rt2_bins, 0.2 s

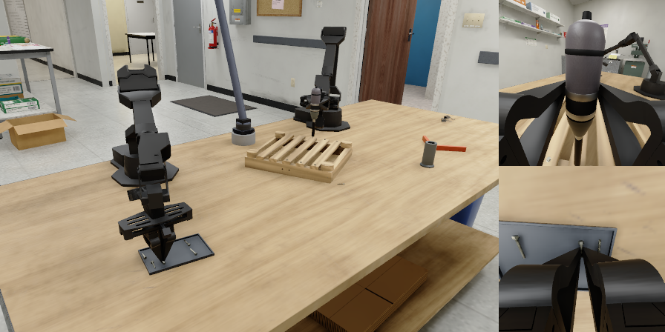R 535 -661 15, 0 0 -100, -7 -100 0, 2. L 250 148 182, 52 -85 8, -85 -52 0, 35. Camera 1199 -960 512, -71 59 -37, 64 77 0

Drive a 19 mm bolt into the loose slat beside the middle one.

0 128 128 128 128 128 128 255 128 128 128 128 128 128 159
